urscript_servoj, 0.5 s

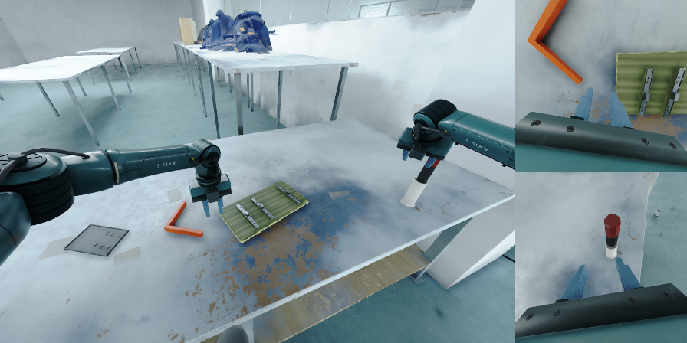R joints 91 61 -89 70 -123 76 65, 588 -566 978, 34 -49 -80, -80 -60 2, 52. L joints 90 14 -107 64 -83 77 65, 560 83 846, -1 2 -100, 27 -96 -2, 30. Torso joints 355. Base. Camera 117 -9 1301, 82 -8 -57, -10 -99 0
servoj([1.5959, 1.0633, -1.5596, 1.2145, -2.1479, 1.3344, 1.1325]) # right
rq_move(135) # right
servoj([1.5780, 0.2441, -1.8608, 1.1195, -1.4501, 1.3357, 1.1306]) # left
rq_move(186) # left
set_torso([0.355])
set_base([0.000, 0.000, 0.0000])

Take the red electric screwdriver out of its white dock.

servoj([1.5726, 1.0502, -1.5473, 1.0509, -2.1970, 1.2479, 1.1439]) # right
set_base([0.000, 0.000, -0.0002])
